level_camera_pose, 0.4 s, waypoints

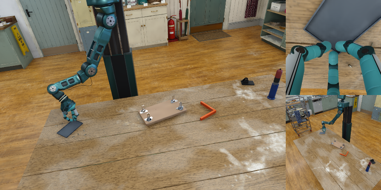R -574 831 1006, -1 100 0, -95 0 33, 10, tips 0 -13 153, 12 7 152, -11 7 152. Base. Camera 870, -6 56 82, 99 11 0
R357708502499600500405500533010t500500500i500500500m500500500 B500500500

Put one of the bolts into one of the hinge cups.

R357708501500600500405500531010 B588494422
